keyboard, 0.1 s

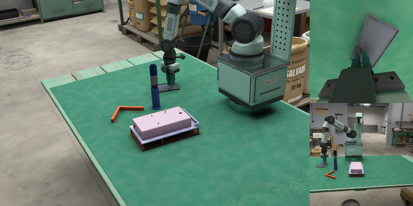R 25 821 1791, 0 100 0, -70 0 71, 11. Camera 854, -4 46 89, 100 8 0

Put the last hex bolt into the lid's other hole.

> f4
